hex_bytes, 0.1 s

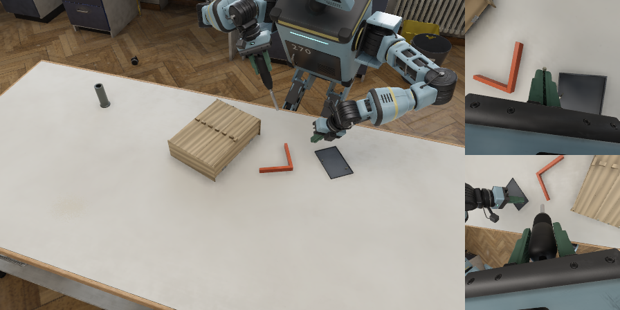R 94 761 1068, 34 91 -24, -92 38 12, 36. L 300 1021 970, -38 88 27, 92 37 11, 2. Base. Camera 1107, -1 75 66, 100 2 0

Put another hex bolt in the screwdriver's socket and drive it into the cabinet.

800800800800800800FFF86576A81987287D69EFFF800800800
